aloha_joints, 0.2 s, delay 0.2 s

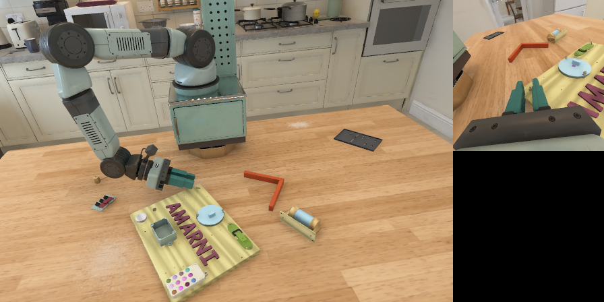R joints 56 73 8 115 45 57 0, 266 -87 45, 13 92 -38, 99 -14 0, 19. Camera 945 -31 575, -84 8 -54, 13 99 -7
[0.969, 1.270, 0.140, 2.013, 0.792, 0.993, -0.007, 0.20]

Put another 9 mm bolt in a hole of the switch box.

[0.965, 1.311, 0.150, 2.006, 0.812, 0.966, -0.019, 0.15]
